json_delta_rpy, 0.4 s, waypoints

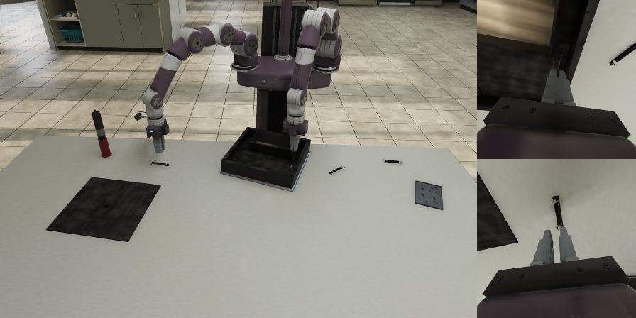R 444 -525 93, 0 0 -100, -99 17 0, 16. L 418 39 104, 3 5 -100, 33 94 5, 2. Base. Camera 1647 -126 877, -82 -5 -56, -6 100 0

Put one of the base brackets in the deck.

{"left": {"position": {"x": -1.0, "y": 1.6, "z": -16.5}, "grip": 0.04}, "base": {"forward": 0.0, "left": 0.1, "turn_left": 0.0}}
